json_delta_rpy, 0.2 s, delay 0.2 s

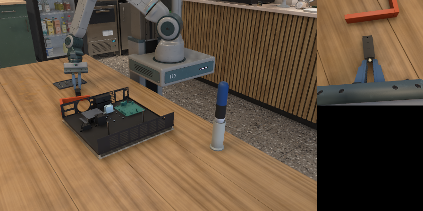R -132 -418 777, 43 -21 -88, -35 -94 5, 12. Base. Camera 1146 -868 1304, -72 54 -43, 59 81 0

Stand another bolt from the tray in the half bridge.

{"arm": {"position": {"x": -5.8, "y": 1.0, "z": 11.7}, "rotation": {"roll": 1.0, "pitch": 1.8, "yaw": -0.5}}}
